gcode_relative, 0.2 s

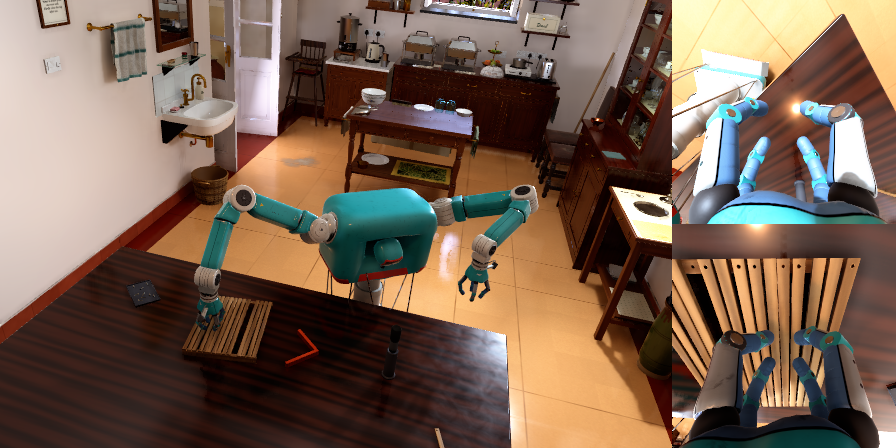R 164 -694 840, -6 3 -100, -94 -33 5, 34, tips 0 -24 123, 24 0 123, 0 24 123, -23 0 123. L 350 259 929, 1 0 -100, 56 83 0, 50, tips 0 32 124, 32 0 123, 0 -32 123, -32 0 123. Base. Camera 1592 -868 2069, -80 35 -49, 35 93 8

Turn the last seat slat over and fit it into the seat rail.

T1 G91 G1 X0.1 Y0.9 Z15.3 A0.0 B0.0 C0.0 S37.0
T1 M100 (thumb) 0.0 -1.9 0.0
T1 M100 (index) 1.9 0.0 0.1
T1 M100 (middle) 0.0 1.9 0.0
T1 M100 (ring) -1.4 0.0 0.1
T2 G91 G1 X1.5 Y16.0 Z-2.6 A0.0 B0.0 C4.5 S50.7
